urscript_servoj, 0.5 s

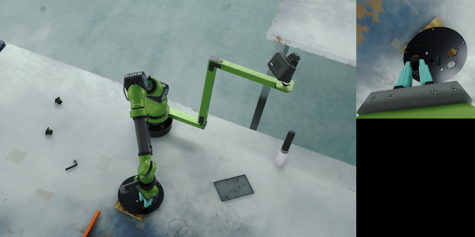R joints 4 38 32 95 -40 64 -128, 427 151 828, -1 1 -100, -54 -84 0, 22. Camera 1297 494 2383, -64 -19 -75, -37 92 9
servoj([0.0712, 0.6584, 0.5598, 1.6578, -0.7022, 1.1106, -2.2388])
rq_move(196)

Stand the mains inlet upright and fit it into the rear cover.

servoj([0.0634, 0.6655, 0.5501, 1.6648, -0.7093, 1.0892, -2.2175])
rq_move(209)
